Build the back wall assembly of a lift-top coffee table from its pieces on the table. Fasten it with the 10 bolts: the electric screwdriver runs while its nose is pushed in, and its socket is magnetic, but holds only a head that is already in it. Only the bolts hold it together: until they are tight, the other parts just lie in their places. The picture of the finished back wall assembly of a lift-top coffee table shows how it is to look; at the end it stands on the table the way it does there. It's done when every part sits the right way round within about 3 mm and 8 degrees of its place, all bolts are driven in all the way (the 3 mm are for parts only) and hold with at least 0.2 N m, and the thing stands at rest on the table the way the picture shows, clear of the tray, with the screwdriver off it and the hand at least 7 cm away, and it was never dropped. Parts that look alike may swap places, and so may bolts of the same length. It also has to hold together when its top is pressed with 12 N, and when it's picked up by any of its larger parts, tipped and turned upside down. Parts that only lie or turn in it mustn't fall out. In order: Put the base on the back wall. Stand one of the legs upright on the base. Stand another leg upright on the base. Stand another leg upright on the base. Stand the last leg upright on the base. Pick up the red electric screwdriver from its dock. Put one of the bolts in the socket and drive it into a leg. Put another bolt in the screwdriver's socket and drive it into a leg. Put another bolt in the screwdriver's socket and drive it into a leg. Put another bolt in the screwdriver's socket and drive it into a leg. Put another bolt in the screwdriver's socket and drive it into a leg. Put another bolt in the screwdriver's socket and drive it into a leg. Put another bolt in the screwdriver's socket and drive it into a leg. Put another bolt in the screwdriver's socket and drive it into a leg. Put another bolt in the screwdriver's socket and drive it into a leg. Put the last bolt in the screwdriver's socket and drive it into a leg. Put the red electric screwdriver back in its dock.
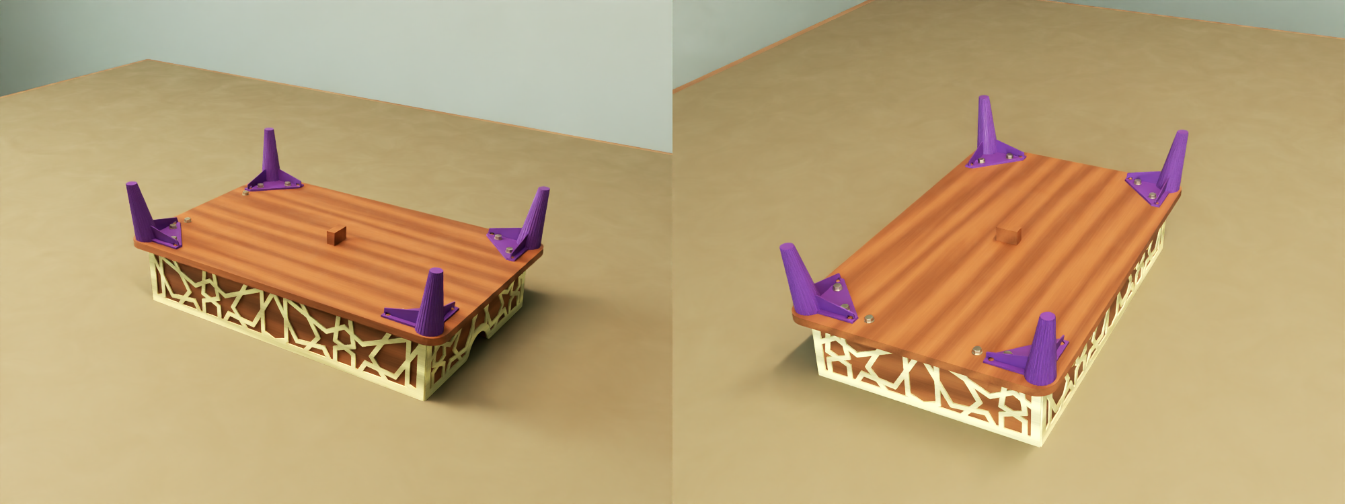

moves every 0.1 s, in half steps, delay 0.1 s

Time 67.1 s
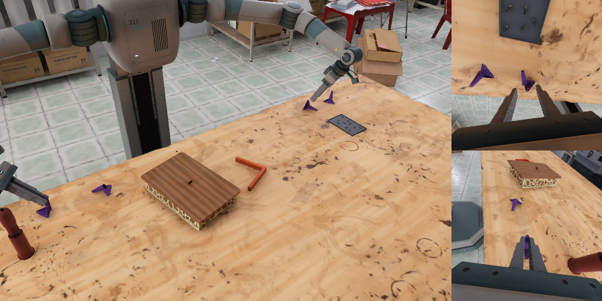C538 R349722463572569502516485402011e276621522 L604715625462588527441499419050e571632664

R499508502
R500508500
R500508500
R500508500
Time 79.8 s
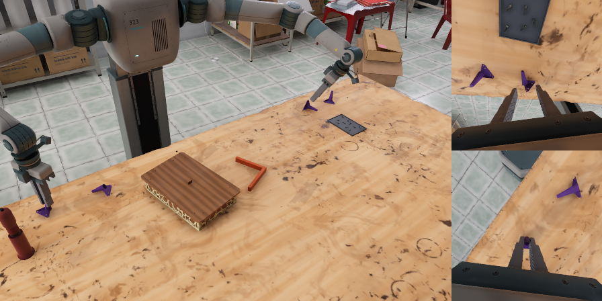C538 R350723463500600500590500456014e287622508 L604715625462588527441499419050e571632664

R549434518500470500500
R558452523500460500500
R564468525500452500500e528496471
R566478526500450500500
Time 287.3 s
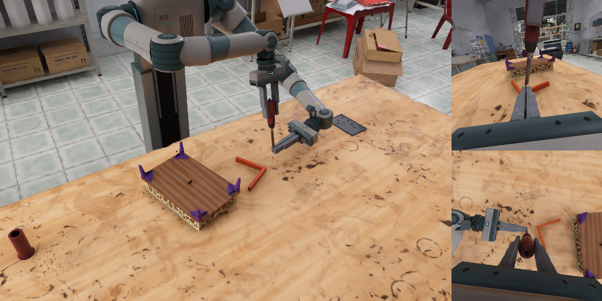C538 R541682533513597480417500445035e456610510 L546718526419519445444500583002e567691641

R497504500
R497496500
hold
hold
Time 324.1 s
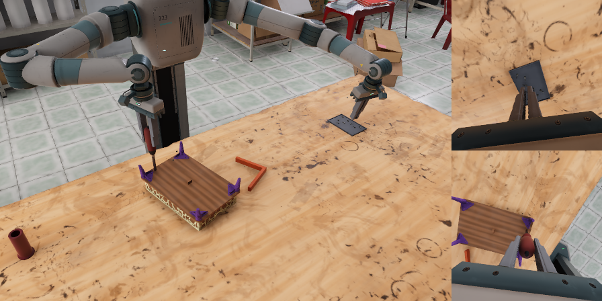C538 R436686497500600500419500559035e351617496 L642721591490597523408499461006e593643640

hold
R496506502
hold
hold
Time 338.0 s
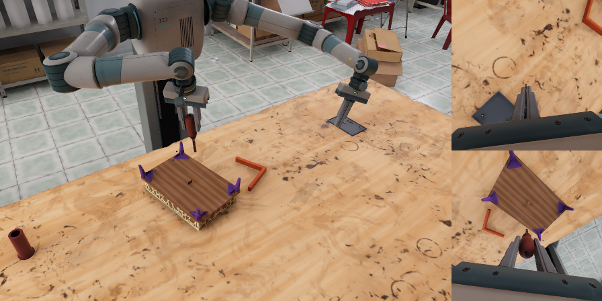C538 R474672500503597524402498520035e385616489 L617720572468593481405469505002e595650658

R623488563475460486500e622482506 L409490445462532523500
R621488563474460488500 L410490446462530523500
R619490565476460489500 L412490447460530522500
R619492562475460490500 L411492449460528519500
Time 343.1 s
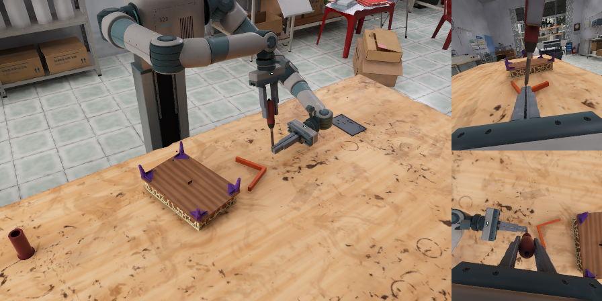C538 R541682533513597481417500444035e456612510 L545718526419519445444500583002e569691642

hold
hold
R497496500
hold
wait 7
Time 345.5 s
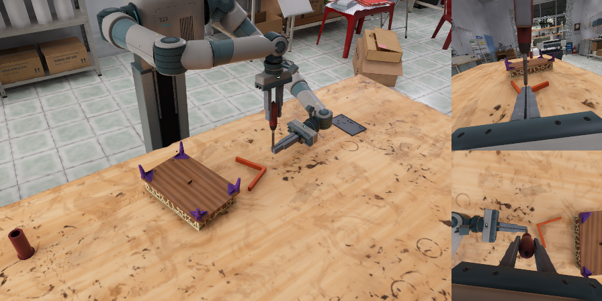C538 R544682529504600492416499445035e458613511 L545718527419519445444500583002e569691642

R509498485517526508500
R502498494506542502500
R497498500501550498500
R496498502501554498500
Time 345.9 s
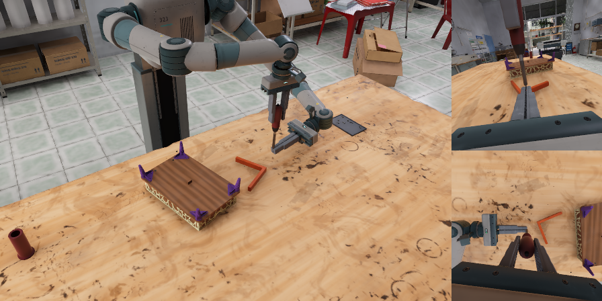C538 R546682527499600501410499457035e462615514 L545718527419519445444500583002e569691642

R497496500501554498500
R497496500501556498500
R499496502500556500500
R498496503500556500500
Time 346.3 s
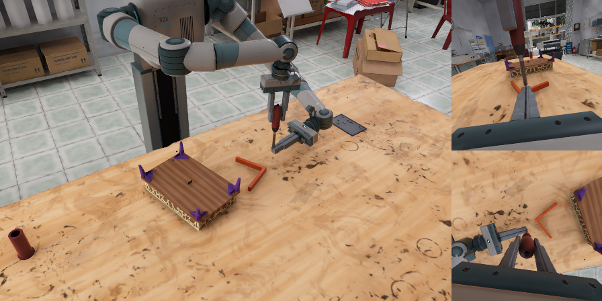C538 R546682527499600501401499484035e461615514 L545718526419519445444500583001e569691642

R498496503500554500500
R497496500501554498500
R497496500501554498500
R497496500501556498500
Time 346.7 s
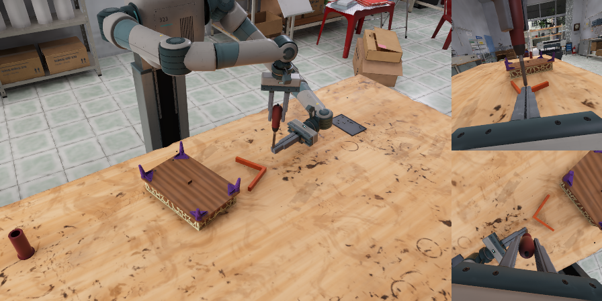C538 R546682527499600501401499513035e461615514 L545718527419519445444500583001e569691642

R497496500501556498500
R499496502501556498500
R499496502501554498500
R499496502501554498500
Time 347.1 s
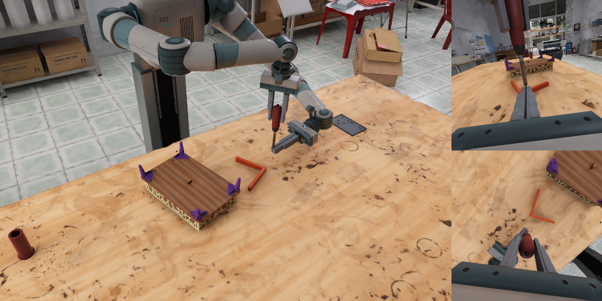C538 R546682527500600501409499541035e461615514 L545718527419519445444500583002e569691642

R498496503500554497500
R496496502500544497500
hold
hold
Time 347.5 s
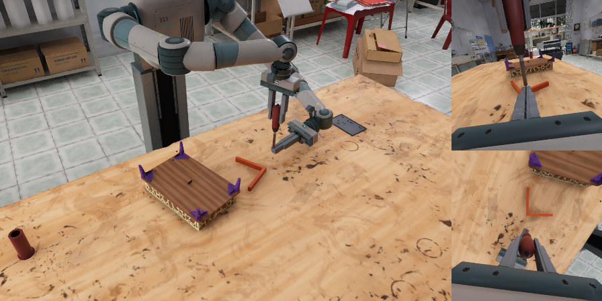C538 R546682527500600501423500563035e461615513 L545718527419519445444500583001e569691642

hold
R499496502
hold
hold
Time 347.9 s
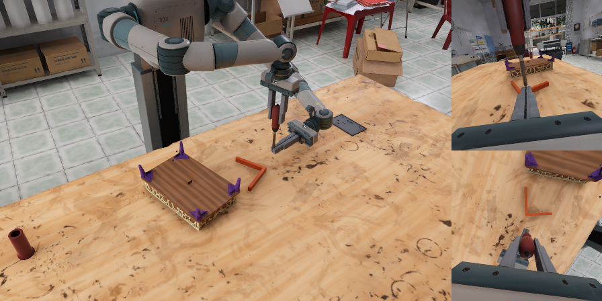C538 R546682527500600501425500566035e461615513 L545718527419519445444500583002e569691642

hold
hold
hold
hold
R497494500
R497492500
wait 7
L497500500501500498515
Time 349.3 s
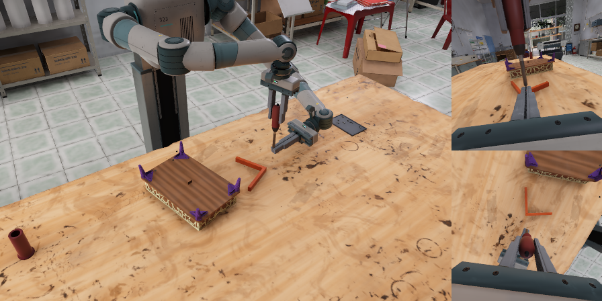C538 R546682527501600501425500566035e461614513 L545718526419519445444500583002e569691642

R498494503 L497500500501500498505
L497498500
R496496502
R497494500
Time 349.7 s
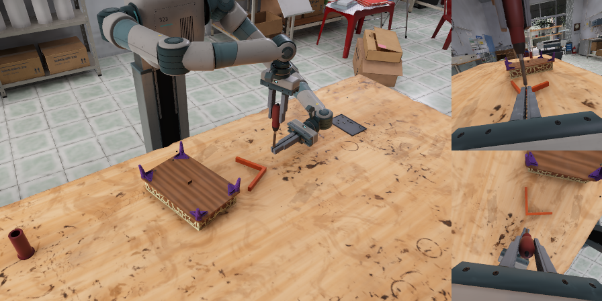C538 R546682527501600501425500566035e460614513 L545718526419519445444500583004e569691642

R496486499
R496478499
R494472501499500502500
R494470501 L499498502
R497468500 L504498505
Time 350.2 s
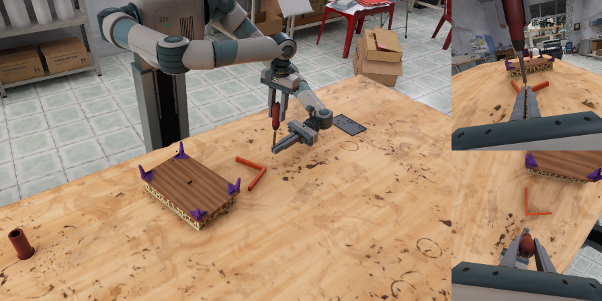C538 R546680527501600501425500566035e460613513 L545718526419519445444500583004e569691642

R499470502 L511498509
L517498513
R497484500 L521498516
L515498514
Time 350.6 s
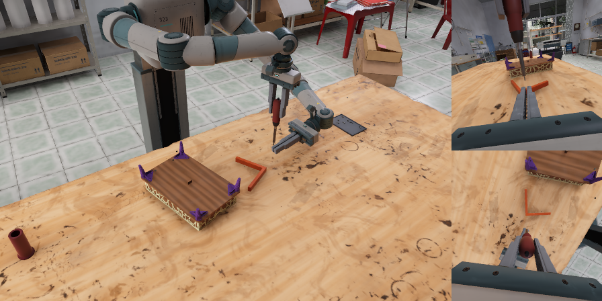C538 R546676527500600501425500566035e461611514 L547718527419519445444500583004e570690643

L508496509
hold
hold
hold
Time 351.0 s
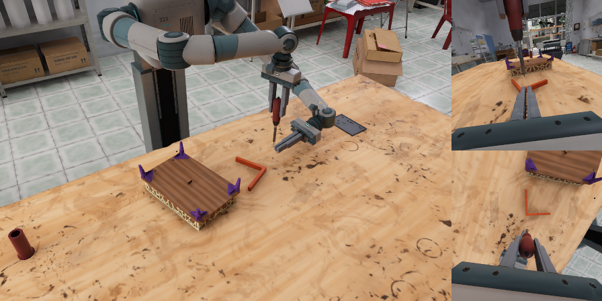C538 R546675527500600501425500566035e461610514 L549718529419519445444500583004e570690644

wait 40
R493488502 L504494505
R484468501 L518482516503500500500
R465452493 L534474529508498499500
R431450482 L548474542521498499500
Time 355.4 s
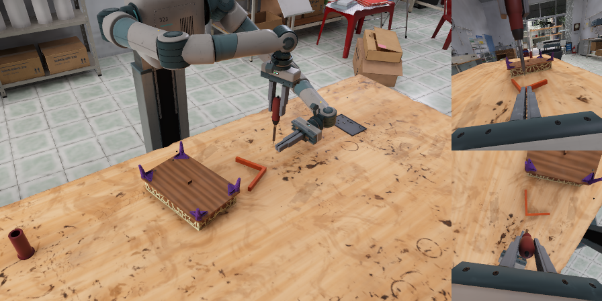C538 R545673527500600501425500566035e460610514 L551717530419520445444499583004e571689644

R399464470501498498500 L555482550534496496500
R375482462 L560488554544496496500
R365494459502496501500 L561492555549494495500
R359498459 L563496556551494494500
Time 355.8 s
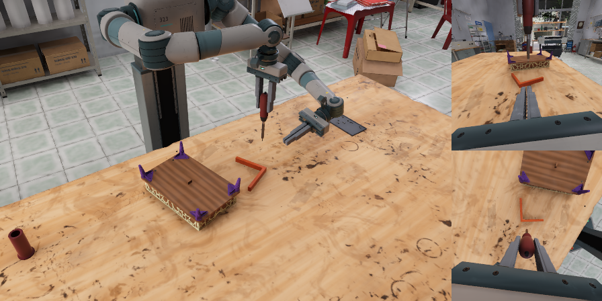C538 R531668522501600500424501565035e449607506 L559714537420530448443487581004e577683649

R360498462500496503500 L564496557551492494500
R360498462 L563496559551490494500
R359498459502496501500 L563496559550490491500
R358500458 L561496558550488491500
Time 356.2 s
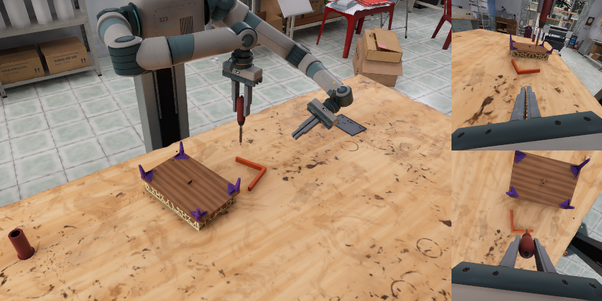C538 R511668516501600500423500564035e430607496 L569714545423545455439468572004e583674653

R356500457502496501500 L563498556549486490504
R356502457 L563498556549486490500
R357504460e361508481 L563496556549484490500
R359504459502498501500 L563498556547484488500
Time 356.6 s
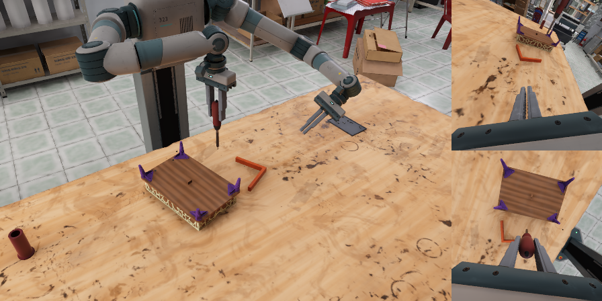C538 R490669510501600501422500563035e409609490 L579714554428559463432454557005e588666655

R358504461502496501500 L564498557548482487500
R358504461 L566498559547482486500
R357502463 L566496559547480486500
R358502461500496500500e360508518 L565496560545480484500
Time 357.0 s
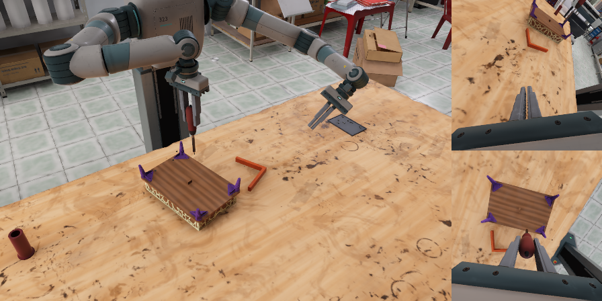C538 R469670504501600501421500561035e387610489 L588714562435571473425446538005e591659656

R361500461 L563494562545478484500
R362500459 L563494562543478483500
R370506462499498502500 L565494563543476483500
R385518466499498502500 L566494561542476482500
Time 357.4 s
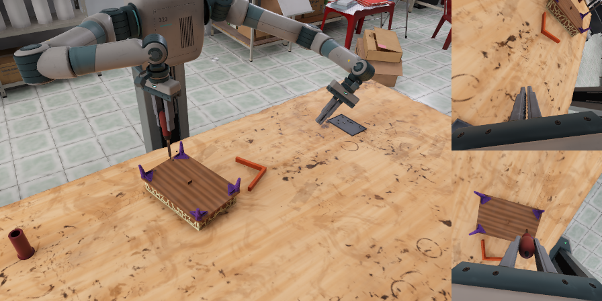C538 R448670497501600501420500560035e365611492 L598714571444581484417446517005e593653656

R407534473 L566494561542476479503
R439548483 L567494560542476479500
R466550491 L567494560540476478500
R487536497 L567494560540474478500
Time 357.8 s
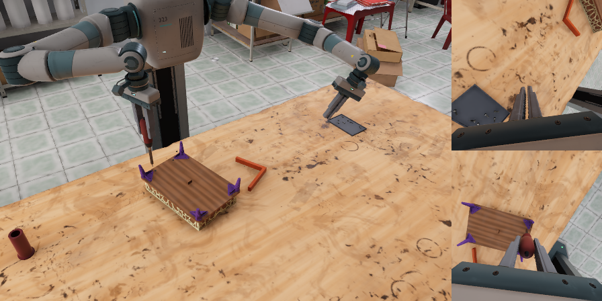C538 R434676493501600501420500559035e350615497 L609713581454588496412453495006e595648656

L567494560538474477500
L570492560537474475500
L569494558535474474500
L569496558534474473500
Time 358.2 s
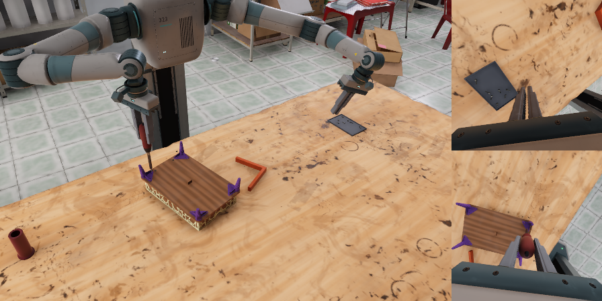C538 R434680493500600501420500559035e348617497 L619713589464593508409467474006e596644655

L563506556535474471500
L555520550532474472500
L542534540531476473500
L528540529526478477500
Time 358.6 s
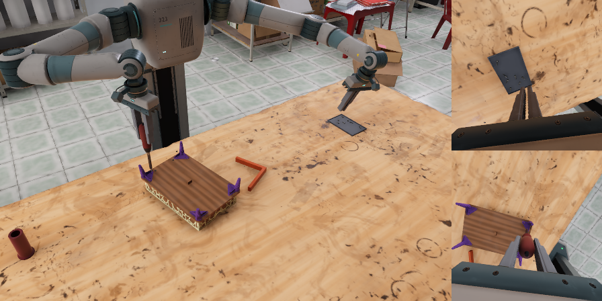C538 R434680493500600501420500559035e348617497 L629714597475595521411486457006e596642653

L517536518520484480500
L507524511513490487500
hold
hold
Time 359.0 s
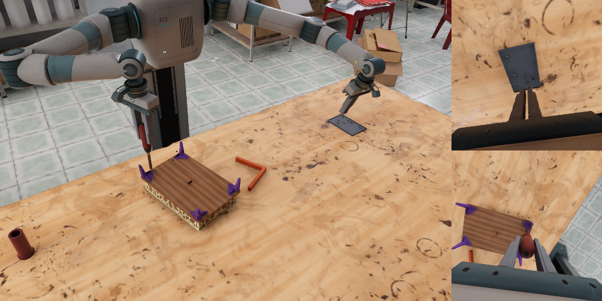C538 R434680493500600501420500559035e348617497 L632720600482594529414499449006e595643650

hold
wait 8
R496498502
R496502502
R493506502
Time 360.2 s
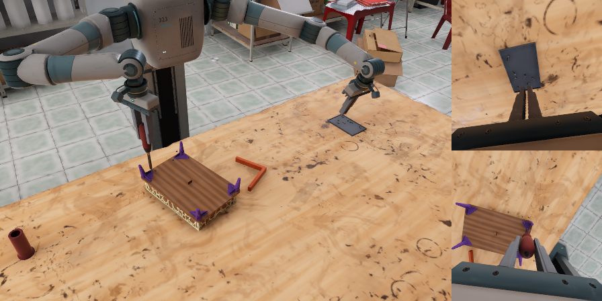C538 R434680493500600501420500559035e348617497 L632720600482594529414500449006e595644650

R493508502
R492510501
R494508501
R496506502
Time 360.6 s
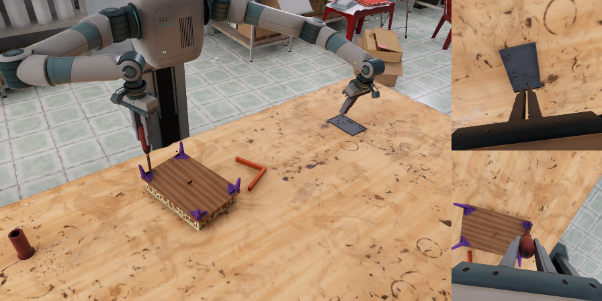C538 R433681493500600501420500559035e348618498 L632720600482594529414500449006e595644650

R497504500
R499504502
R499504502
R499496502
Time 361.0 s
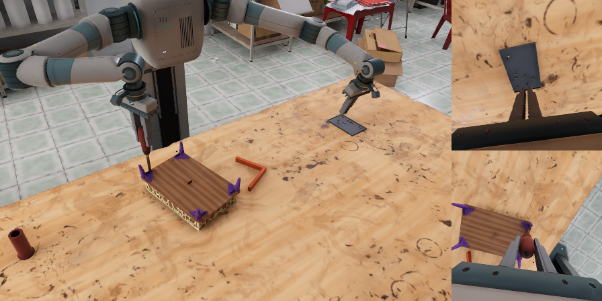C538 R432682493500600501420500560035e347618498 L632720600482594529414500449006e595644650

hold
hold
hold
hold
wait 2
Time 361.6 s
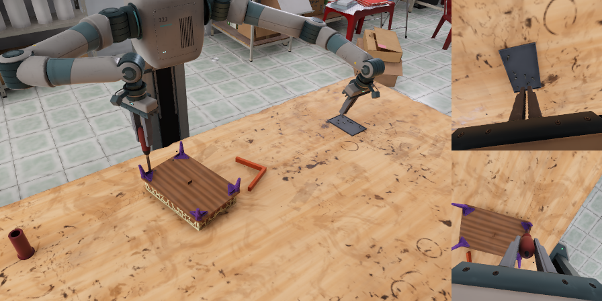C538 R432682493500600501420500559035e347618498 L632720600482594529414500449006e595644650

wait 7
R500496503
hold
hold
R499500502
R499502502
R499504502
R499496502
hold
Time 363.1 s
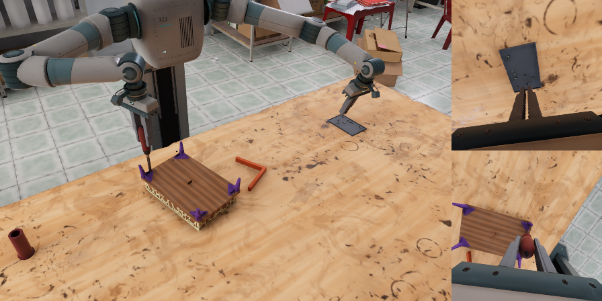C538 R433682493500600501420500559035e347618498 L632720600482594529414500449006e595644650

hold
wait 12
R500496503
hold
R500498503
